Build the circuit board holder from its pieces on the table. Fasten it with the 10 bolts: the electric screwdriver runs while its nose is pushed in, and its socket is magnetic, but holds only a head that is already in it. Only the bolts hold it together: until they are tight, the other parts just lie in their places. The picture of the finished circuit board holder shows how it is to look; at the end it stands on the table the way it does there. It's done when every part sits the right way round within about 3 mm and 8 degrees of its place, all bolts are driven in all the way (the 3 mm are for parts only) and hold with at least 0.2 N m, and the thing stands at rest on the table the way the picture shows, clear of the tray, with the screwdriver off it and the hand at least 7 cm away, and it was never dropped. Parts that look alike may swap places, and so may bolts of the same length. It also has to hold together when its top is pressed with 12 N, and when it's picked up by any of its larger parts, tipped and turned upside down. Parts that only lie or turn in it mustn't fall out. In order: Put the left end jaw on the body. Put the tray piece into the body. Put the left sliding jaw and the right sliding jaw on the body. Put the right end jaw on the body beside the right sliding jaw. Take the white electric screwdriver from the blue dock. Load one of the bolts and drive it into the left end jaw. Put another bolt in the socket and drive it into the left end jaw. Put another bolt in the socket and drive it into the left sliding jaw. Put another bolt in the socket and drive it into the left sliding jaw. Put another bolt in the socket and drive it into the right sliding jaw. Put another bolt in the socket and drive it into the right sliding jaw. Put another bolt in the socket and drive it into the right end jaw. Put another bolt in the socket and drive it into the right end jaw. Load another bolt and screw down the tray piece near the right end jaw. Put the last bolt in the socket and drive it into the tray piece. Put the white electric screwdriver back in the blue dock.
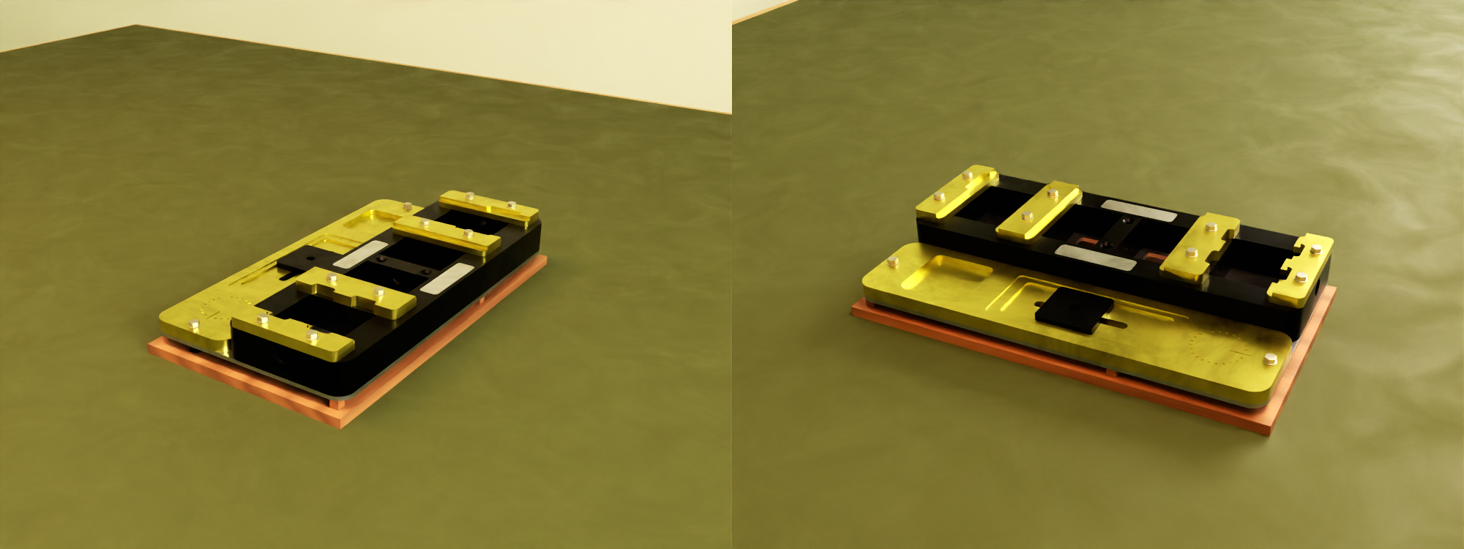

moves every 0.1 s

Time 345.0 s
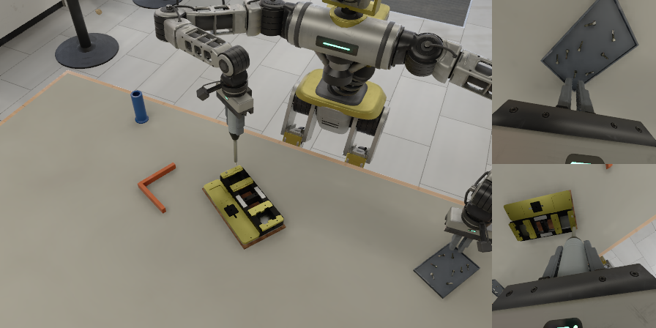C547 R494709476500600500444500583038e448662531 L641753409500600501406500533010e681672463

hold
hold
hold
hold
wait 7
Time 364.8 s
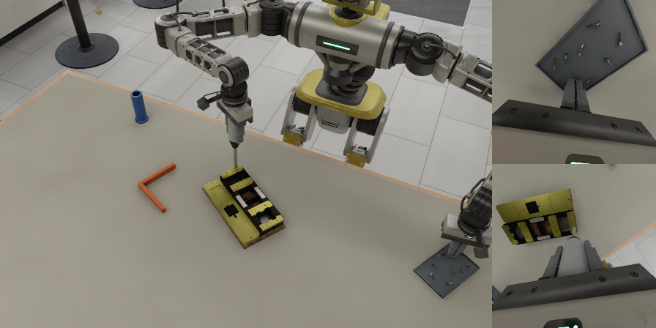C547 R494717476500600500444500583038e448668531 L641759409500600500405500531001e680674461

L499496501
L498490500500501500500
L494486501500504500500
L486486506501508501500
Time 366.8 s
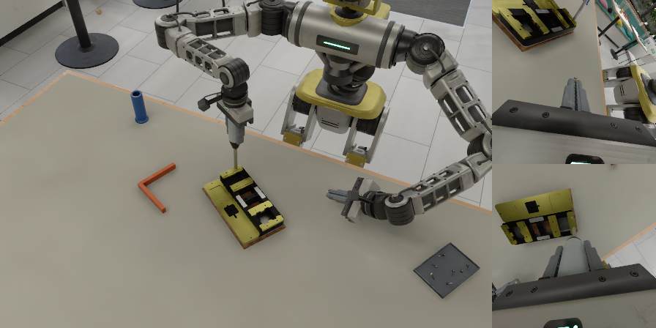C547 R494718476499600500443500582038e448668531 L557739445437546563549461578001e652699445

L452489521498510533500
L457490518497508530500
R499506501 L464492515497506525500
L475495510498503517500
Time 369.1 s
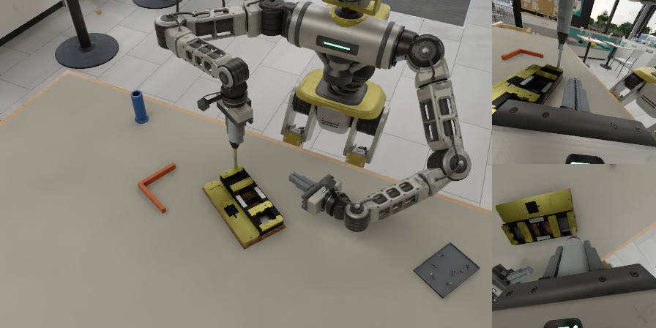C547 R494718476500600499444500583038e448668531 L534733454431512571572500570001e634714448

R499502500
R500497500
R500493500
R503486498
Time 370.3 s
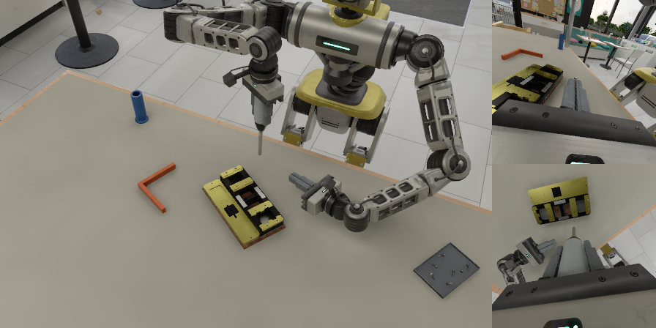C547 R514690464499600500444500583038e458651512 L534734454431512571572500570001e634714448

R543495475
R540498477
R534498481
R524498486
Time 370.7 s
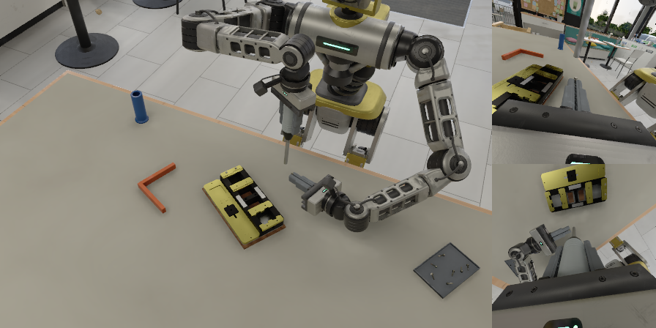C547 R530690455499600500444500583038e472648498 L534734454431512571572500570001e635714448

R516499491
R508500496
hold
hold
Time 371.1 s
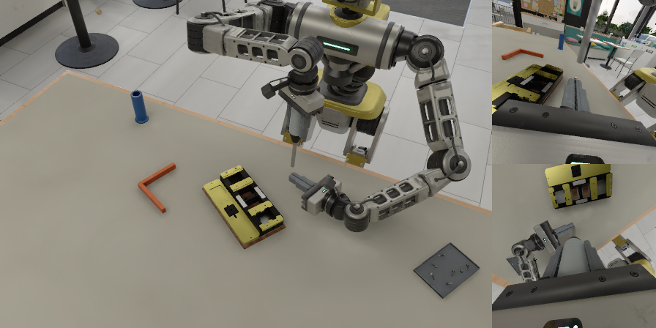C547 R534690454500600500444500583038e476648495 L534734454431512571572500570001e635714448

hold
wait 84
R500501500
R500503500e500499501
R500506500
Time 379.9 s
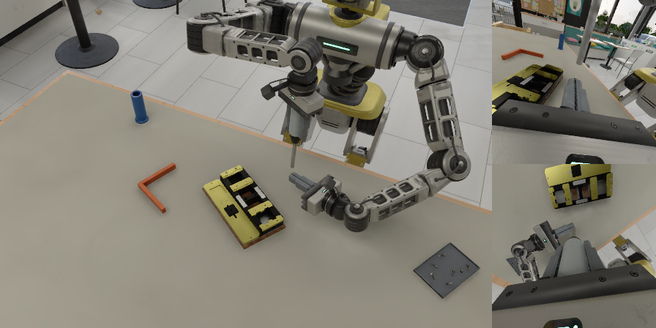C547 R533691454500600500444500583038e475648495 L534734454431512571572500570001e635715448

R501508500
R501510500
R501510500
R500507500
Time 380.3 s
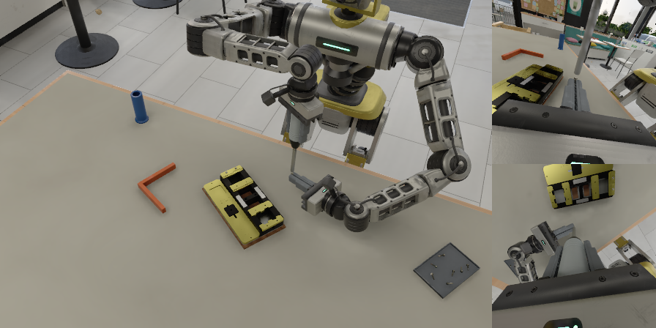C547 R534695454500600500444500583038e475650495 L534734454431513571572500570001e635715448

R500504501
R500503501
R500503500
R500503500
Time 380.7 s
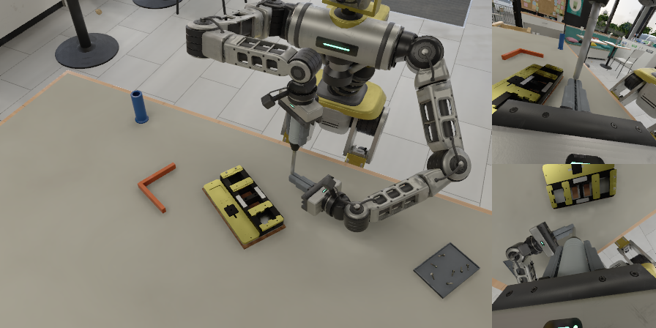C547 R534697454500600499444500583038e475651495 L534734454431512571572500570001e635715448

R500503500
R500504500
R500504500
R500504500 L500497500
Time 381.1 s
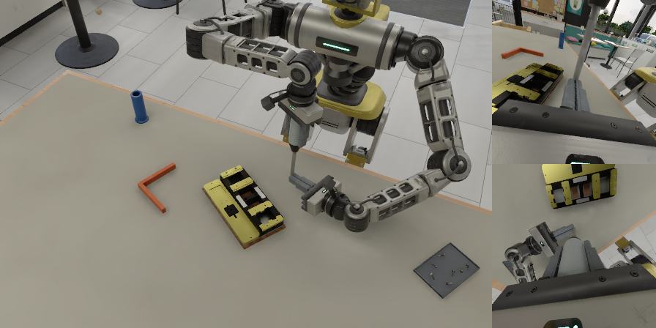C547 R534698454500600500444500583038e475652494 L534734454431513571571499570001e635715448

R500504500
hold
hold
hold
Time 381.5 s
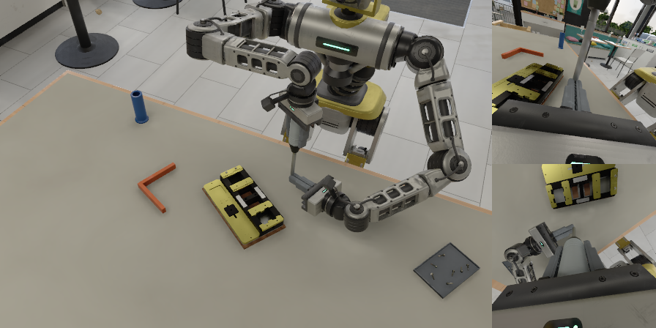C547 R534699454500600500444500583038e475652494 L534734454431513571572500570002e635714448

R500501500
R500500500
R500500500
R500500500
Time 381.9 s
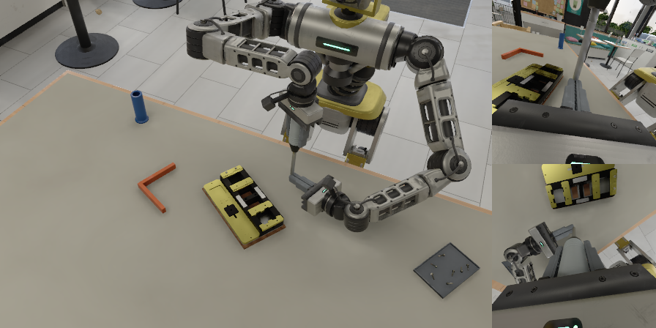C547 R534698454500600500444500583038e475652494 L534734454431513571572500570001e635714448

hold
hold
R500501500
hold
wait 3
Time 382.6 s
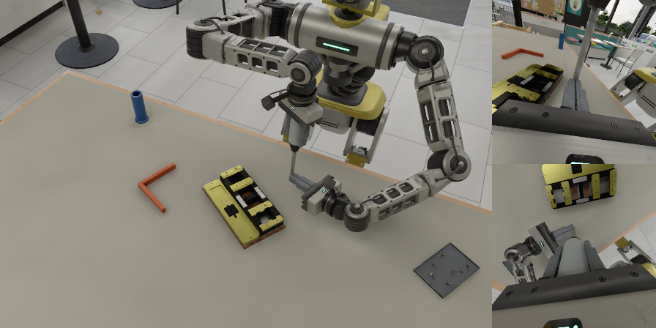C547 R534698454500600500444500583038e475651494 L534734454431513571572500570001e635715448

hold
hold
hold
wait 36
L500499500500500501514
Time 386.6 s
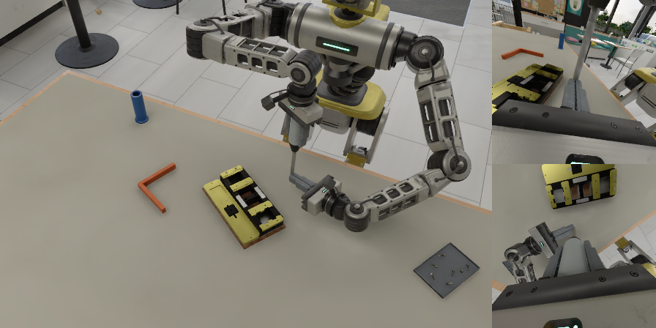C547 R534698454500600500444500583038e475652494 L534734454431513571572500570001e635715448

L500499500500500501509
hold
hold
hold
R500497500 L502501499
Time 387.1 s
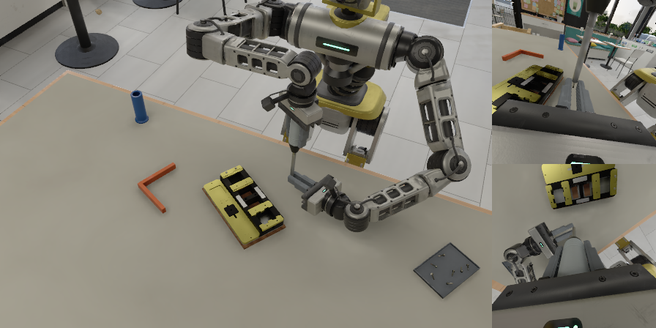C547 R534699454500600500444500583038e475652494 L534733454431512571572500570010e635715448

R500494500 L504501497
R500492500 L506501494
R498490500 L509501491499500499500
R493492501 L516502487496501498500
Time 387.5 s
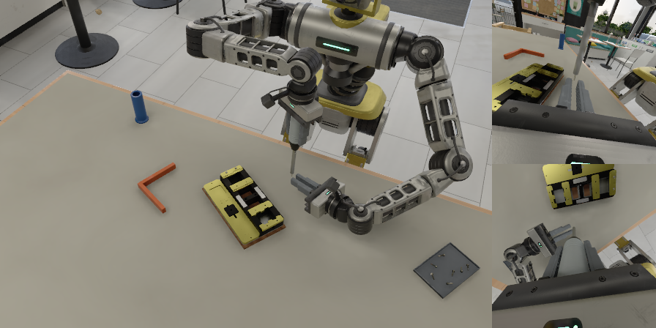C547 R534696454500600500444500583038e475651495 L536734452431513571572500570010e636714448

R485495503 L523503482492501497500
R475501504 L529505478487501495500e518480493
R465507505 L535507474483502493500
R456513506 L540508471480503492500
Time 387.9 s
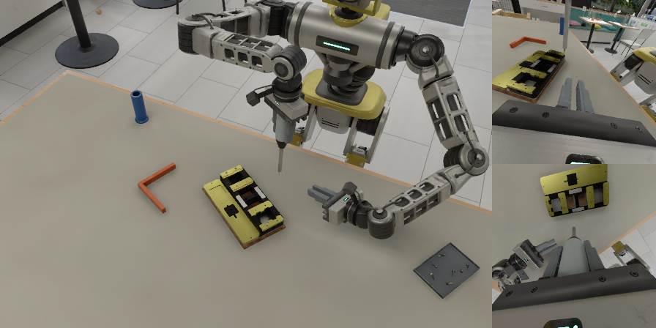C547 R523697455500600499444500583038e467652500 L549736442434531568573507568010e644706445

R452517506 L543508469479504492500
R452517506 L545507468479505491500
R457516505 L546507467479506490500
R466515504 L546507467479506490500
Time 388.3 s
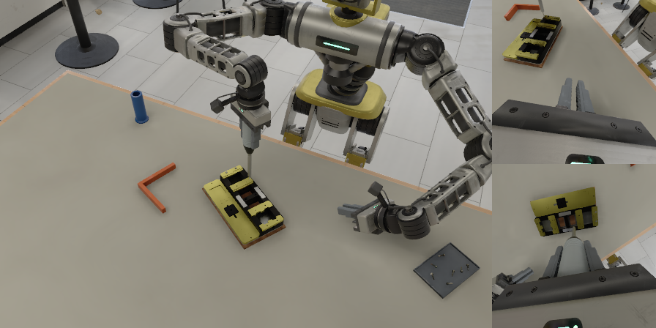C547 R502705457500600500444500583038e457658513 L569739428445560558579517558010e653696444

R476513503 L546508467479506490500
R487509502 L546508468480507489500
R495505501 L546507467480508489500
L546506466480508489500
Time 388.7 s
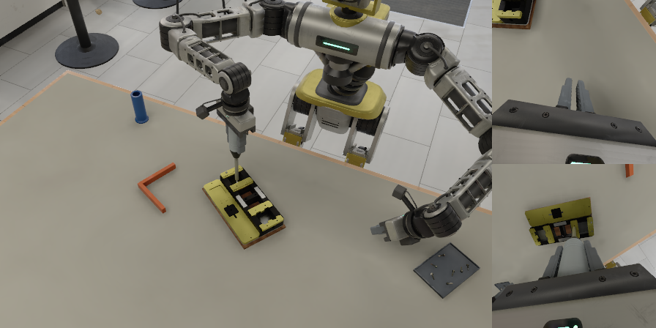C547 R495709458500600500444500583038e454661517 L589742414461583540588520544010e659689445

R500499500 L546505466481508488500
L546505467482508487500
L544507467482509487500
L541510469483509487500
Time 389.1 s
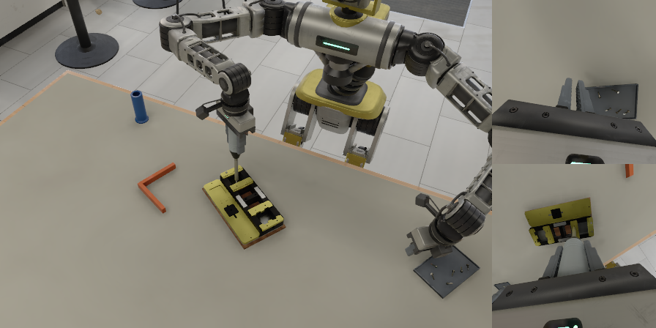C547 R495709458500600500444500583038e454661517 L610745399483597518595512527010e663685446

L535513473485508488500
L527515480488506490500
L518515487492504493500
L509513493496502496500
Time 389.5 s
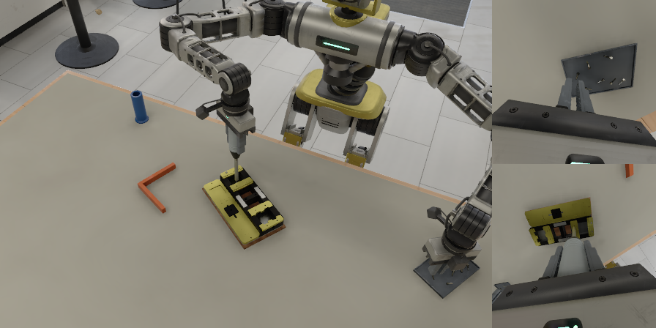C547 R495709458500600500444500583038e454661517 L622751390499600502599501517010e664685447

L503509497498501498500
hold
R500499501
L500500500
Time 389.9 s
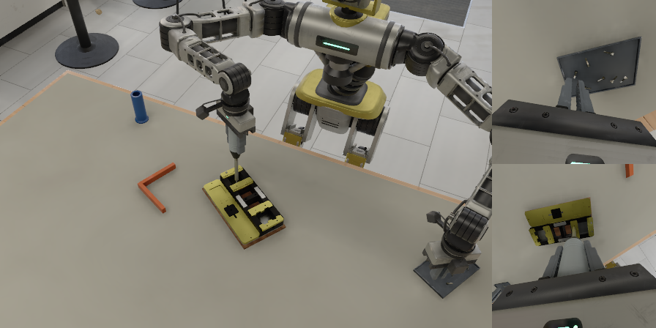C547 R495709458500600500444500583038e454661517 L623753390500600500599499516010e664685447

hold
hold
hold
hold
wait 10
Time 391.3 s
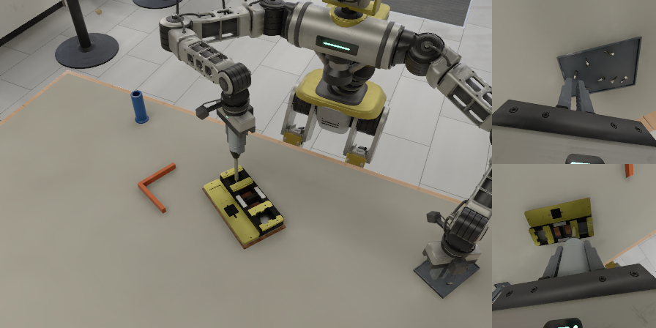C547 R495709458500600500444500583038e454661517 L623754389500600500599500516010e664685447

hold
hold
hold
hold
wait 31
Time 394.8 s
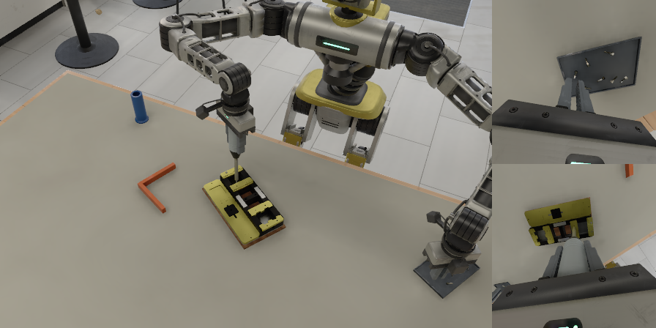C547 R495709458500600500444500583038e454661517 L623754389500600500599500516010e664685447

hold
hold
hold
hold
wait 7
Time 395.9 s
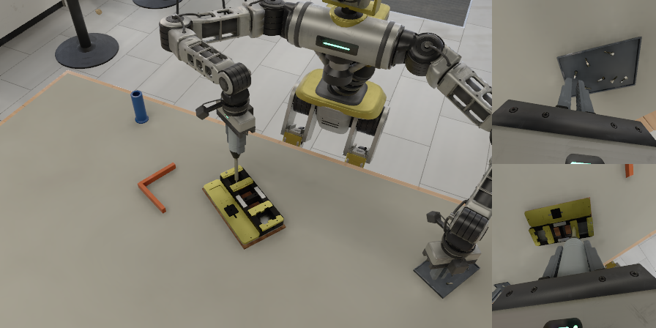C547 R495709458500600500444500583038e454661517 L623754389500600500599500516010e664685447

hold
hold
hold
hold
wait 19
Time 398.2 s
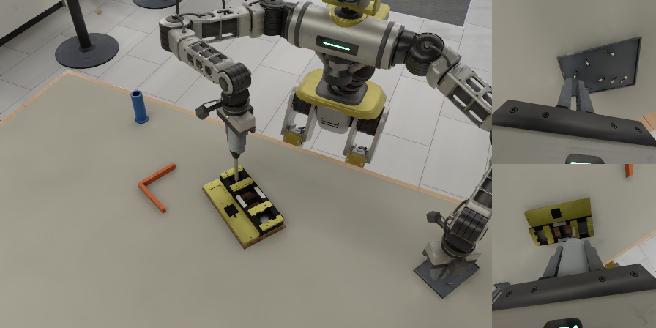C547 R495709458500600500444500583038e454661517 L623754389500600500599500516010e664685447

hold
hold
hold
hold
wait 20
